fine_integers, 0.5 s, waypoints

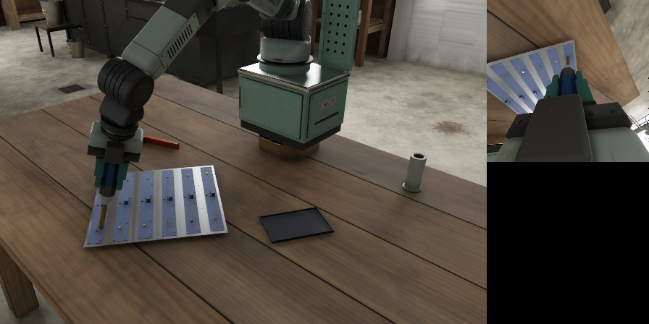R 628 32 153, 14 -28 -95, 79 -55 28, 31. Camera 975 748 609, -63 -61 -48, -70 72 0
62823,3190,15342,25114,12825,-49,3106

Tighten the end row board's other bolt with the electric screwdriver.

63819,2787,14952,25099,12811,-257,0
